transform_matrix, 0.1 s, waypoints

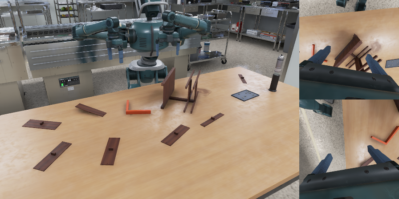R 421 -269 218, 7 2 -100, 86 50 7, 110. L 461 37 251, 0 0 -100, 0 100 0, 110. Base. Camera 1769 -289 621, -88 15 -45, 16 99 0
right matrix: -0.498 0.865 0.066 0.421 0.867 0.498 0.018 -0.269 -0.017 0.066 -0.998 0.218; gripper: 0.110
left matrix: -1.000 -0.003 0.001 0.461 -0.003 1.000 -0.001 0.037 -0.001 -0.001 -1.000 0.251; gripper: 0.110
base: 0.000 0.000 0.000

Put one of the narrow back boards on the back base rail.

right matrix: -0.500 0.864 0.063 0.421 0.866 0.500 0.021 -0.270 -0.013 0.065 -0.998 0.217
left matrix: -1.000 -0.003 0.002 0.460 -0.003 1.000 -0.001 0.037 -0.002 -0.001 -1.000 0.251
base: 0.066 -0.050 -0.241
